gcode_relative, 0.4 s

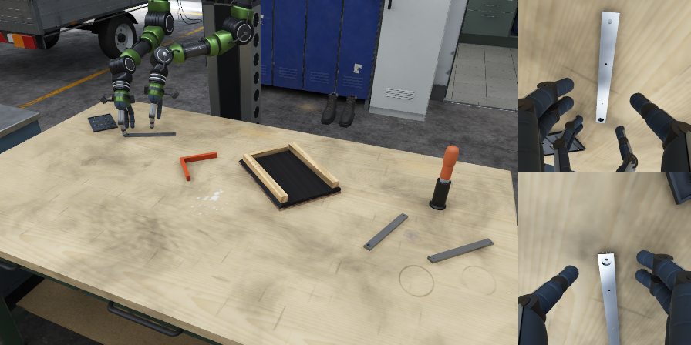R 577 -124 35, 7 4 -100, -90 -43 -8, 64, tips 0 -38 147, 12 43 149, -12 42 149. L 531 -23 72, 5 -20 -98, 91 42 -4, 63, tips 0 38 148, 12 -42 149, -12 -43 149. Base. Camera 1740 956 764, -78 -34 -53, -40 92 0

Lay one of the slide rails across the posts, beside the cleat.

T1 G91 G1 X-1.3 Y2.4 Z-20.3 A0.0 B0.0 C0.0 S26.5
T1 M100 (thumb) 0.0 17.0 -5.5
T1 M100 (index) 0.0 -18.0 -3.6
T1 M100 (middle) 0.0 -17.0 -4.6
T2 G91 G1 X0.4 Y-2.9 Z-7.0 A-0.1 B-0.4 C0.5 S11.6
T2 M100 (thumb) 0.0 -24.6 -6.4
T2 M100 (index) 0.0 25.5 -5.6
T2 M100 (middle) 0.0 25.8 -5.6
